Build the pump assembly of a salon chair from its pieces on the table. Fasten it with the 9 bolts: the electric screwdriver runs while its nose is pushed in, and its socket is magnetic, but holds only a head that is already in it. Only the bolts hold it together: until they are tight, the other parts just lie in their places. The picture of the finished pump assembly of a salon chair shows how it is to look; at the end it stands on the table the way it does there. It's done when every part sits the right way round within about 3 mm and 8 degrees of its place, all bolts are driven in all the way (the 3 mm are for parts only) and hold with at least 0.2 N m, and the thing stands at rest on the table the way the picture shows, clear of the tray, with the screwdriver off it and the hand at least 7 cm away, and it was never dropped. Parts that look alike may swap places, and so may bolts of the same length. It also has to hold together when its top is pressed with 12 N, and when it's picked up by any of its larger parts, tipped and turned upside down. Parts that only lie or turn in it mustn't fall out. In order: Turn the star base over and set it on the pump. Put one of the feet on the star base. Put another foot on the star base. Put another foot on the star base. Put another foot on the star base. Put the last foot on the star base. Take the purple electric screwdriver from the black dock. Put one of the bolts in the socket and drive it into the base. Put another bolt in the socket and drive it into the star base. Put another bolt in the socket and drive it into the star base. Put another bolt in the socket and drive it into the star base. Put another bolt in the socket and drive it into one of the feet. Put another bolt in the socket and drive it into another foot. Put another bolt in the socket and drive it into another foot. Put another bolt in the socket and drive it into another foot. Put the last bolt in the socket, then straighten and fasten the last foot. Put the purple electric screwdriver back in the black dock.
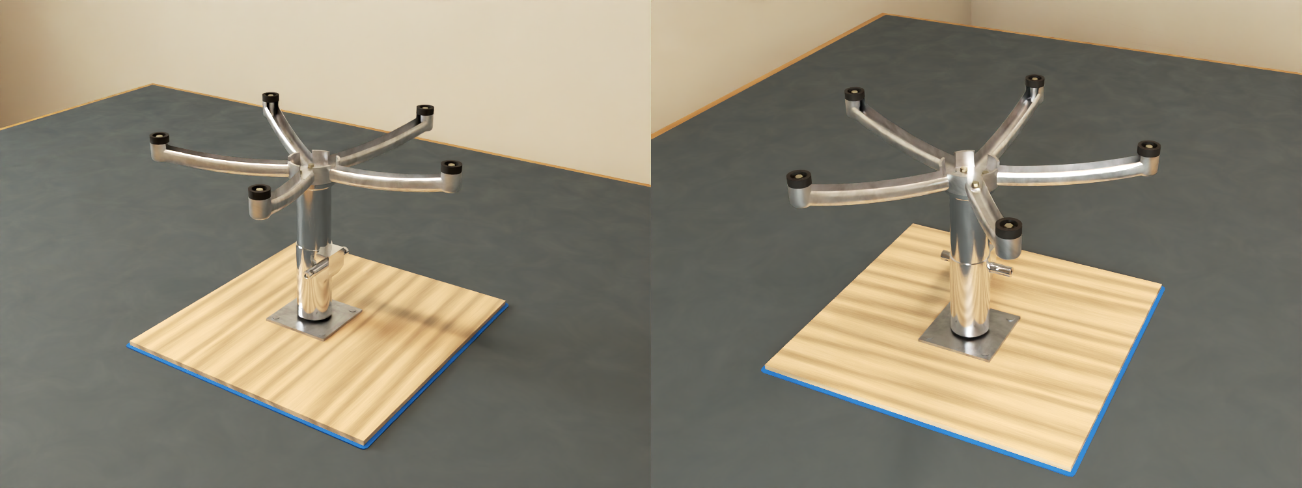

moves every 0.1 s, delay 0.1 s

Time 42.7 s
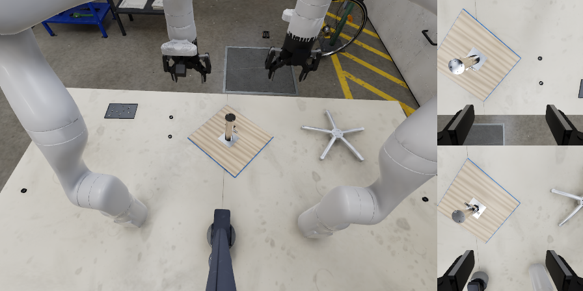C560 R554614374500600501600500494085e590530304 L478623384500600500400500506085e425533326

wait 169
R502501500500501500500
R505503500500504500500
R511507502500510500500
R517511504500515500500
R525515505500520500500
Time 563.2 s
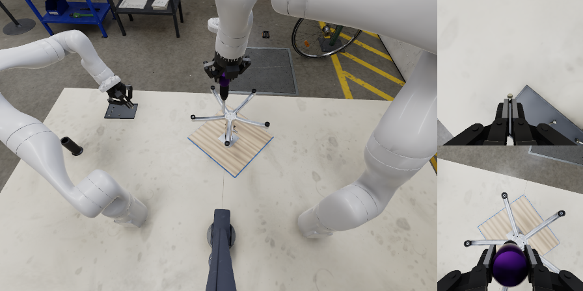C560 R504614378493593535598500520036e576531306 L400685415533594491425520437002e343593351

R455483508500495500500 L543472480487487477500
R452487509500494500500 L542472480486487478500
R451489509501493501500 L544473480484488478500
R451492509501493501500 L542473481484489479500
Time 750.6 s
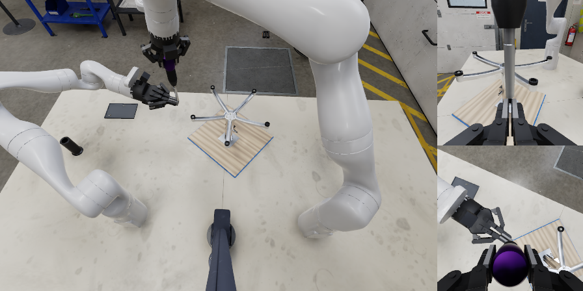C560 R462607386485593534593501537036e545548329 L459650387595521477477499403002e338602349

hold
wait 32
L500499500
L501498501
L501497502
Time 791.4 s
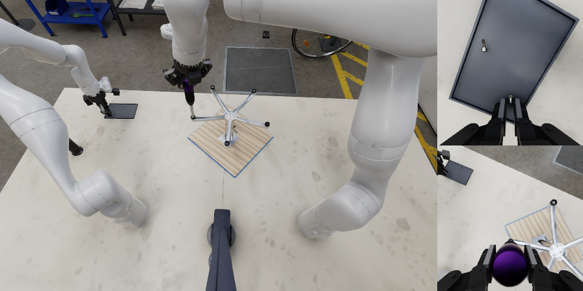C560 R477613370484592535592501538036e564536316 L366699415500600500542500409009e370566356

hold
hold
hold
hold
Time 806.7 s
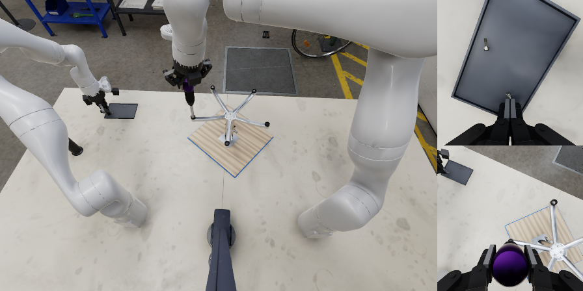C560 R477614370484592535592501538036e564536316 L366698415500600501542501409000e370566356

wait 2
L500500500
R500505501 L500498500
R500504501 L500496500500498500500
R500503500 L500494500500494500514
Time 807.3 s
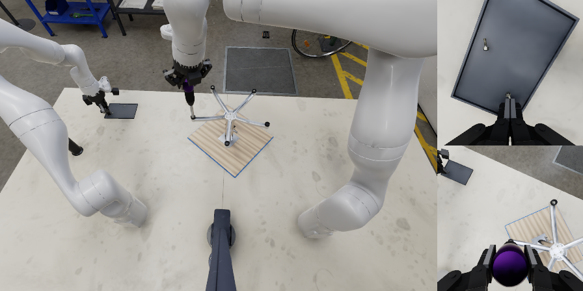C560 R477614370484592535592501538036e564536316 L366698415500600501542501409000e370566356

R500503500 L500494499500490500507
R500502500 L500494499500486500509
L500495498499484500500
L500497497499485500500
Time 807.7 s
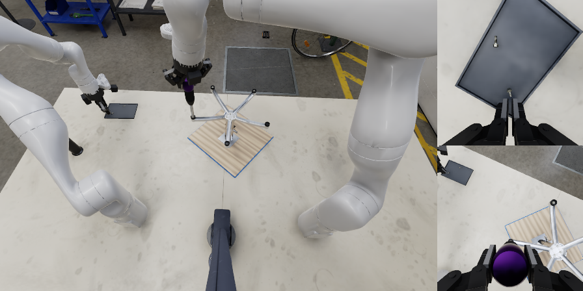C560 R477613370484592535592501538036e564536316 L366695414500600501557501418004e372564355

L500498498500488500500
L500499499500491500500
hold
L500500500500499500500
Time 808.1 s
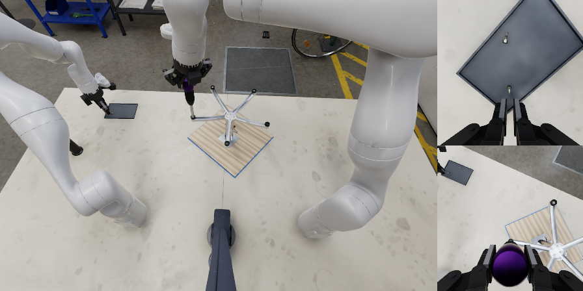C560 R477613370484592535592501538036e564536316 L366695413500600500570500428008e374562355

hold
hold
hold
hold
hold
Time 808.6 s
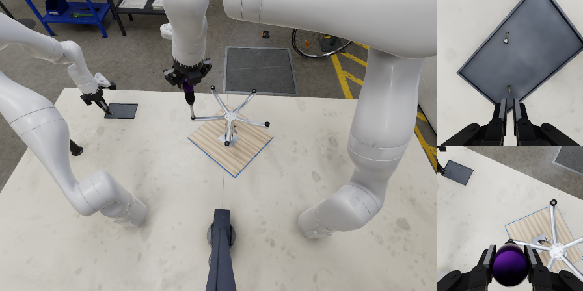C560 R477613370484592535592501538036e564536316 L366695413500600500570500428008e374562355

hold
R500504500
R500505500
R500505500
R500505500
R500506500
hold
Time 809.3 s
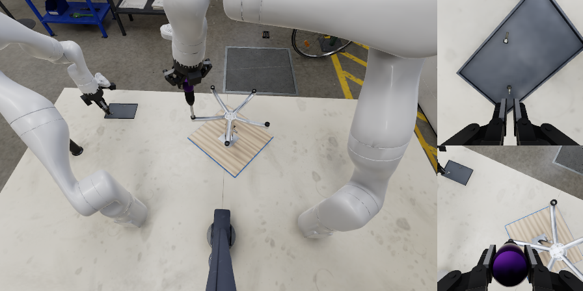C560 R477614370484592535592501538036e564536316 L366695413500600500570500428008e374562355

R500506500
hold
hold
hold
R500507500
hold
R500506500
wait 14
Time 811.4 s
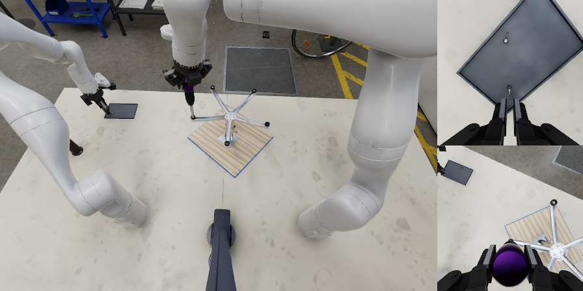C560 R477614370484592535592501538036e564536316 L366695413500600500570500428008e374562355

hold
hold
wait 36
R500505501
R500504501
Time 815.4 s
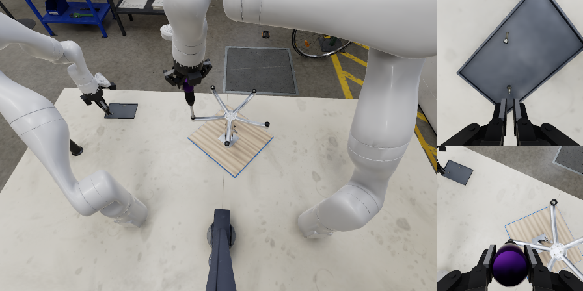C560 R477614370484592535592501538036e564536316 L366695413500600500570500428008e374562355

R500502500
R500501500
R500500500
hold
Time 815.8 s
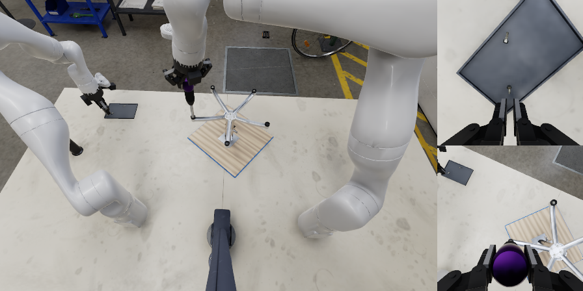C560 R477613370484592535592501538036e564536316 L366695413500600500570500428008e374562355

R500501500
hold
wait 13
R500504500
R500506500
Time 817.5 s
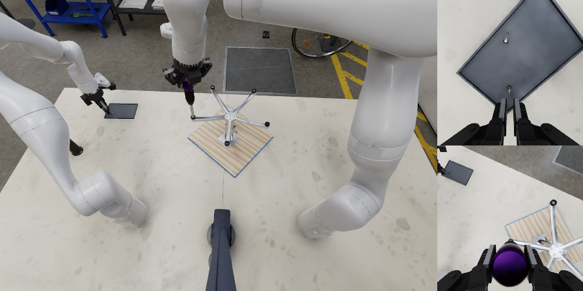C560 R477613370484592535592501538036e564536316 L366695413500600500570500428008e374562355

R500506500
R500506500
hold
hold
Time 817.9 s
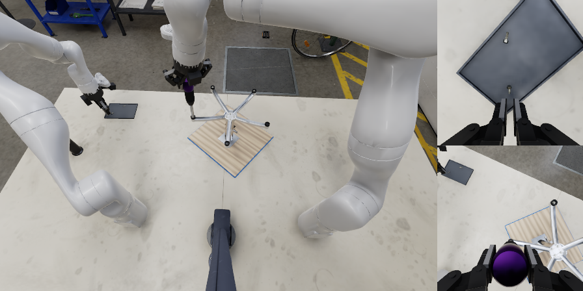C560 R477614370484592535592501539036e564536316 L366695413500600500570500428008e374562355

R500506500
hold
hold
hold
hold
hold
R500506500
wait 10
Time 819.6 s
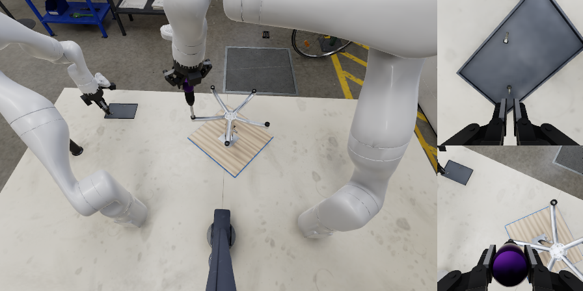C560 R477614370484592535592501538036e564536316 L366695413500600500570500428008e374562355

hold
Re500503507
hold
hold
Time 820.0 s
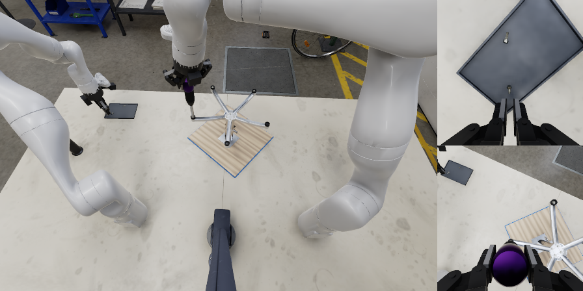C560 R477614370484592535592501538036e564536317 L366695413500600500570500428008e374562355

hold
hold
hold
hold
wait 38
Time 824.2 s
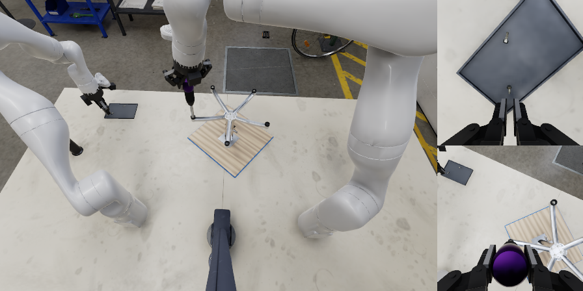C560 R477614370484592535592501538036e565536318 L366695413500600500570500428008e374562355

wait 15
L501502501500502500500
L501505502500505500500
L501508502500506500500
L500509502500506500500
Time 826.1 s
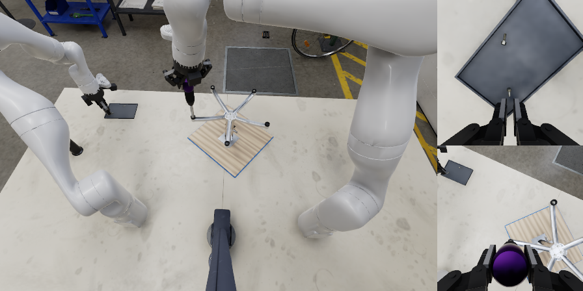C560 R477614370484592535592501538036e565536318 L366696414500600500566500425008e374563356

L501509502500506499500
L501508501500505499500
L500505500
R500507500 L500506500
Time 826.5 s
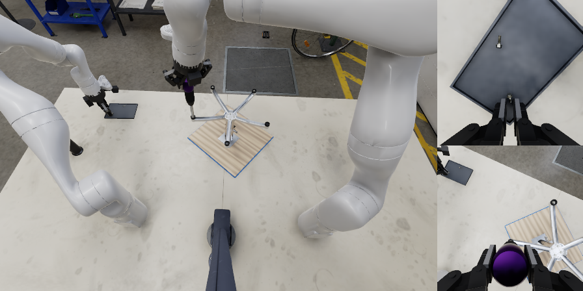C560 R477614370484592535592501538036e565536318 L366698415501600500560500420008e372565357

hold
hold
hold
hold
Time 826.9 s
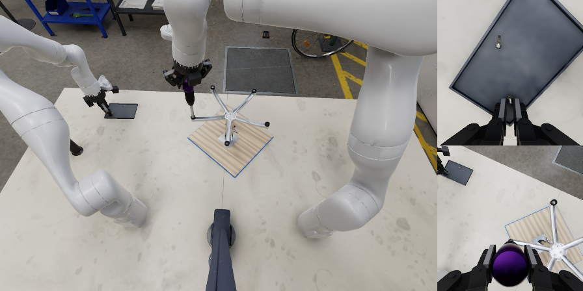C560 R477614370484592535592501538036e565536318 L366699415501600500560499420008e372566357

hold
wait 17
L500504500500500500492
hold
hold
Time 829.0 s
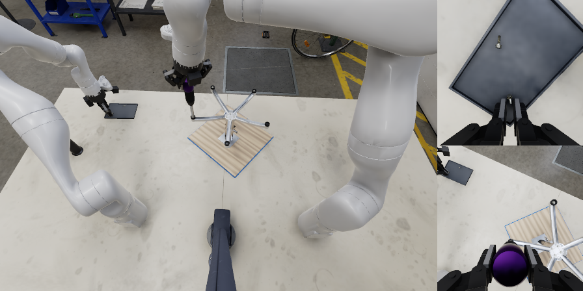C560 R477614370484592535592501538036e565536318 L366699415501600500560499420008e372566357

hold
hold
hold
hold
hold
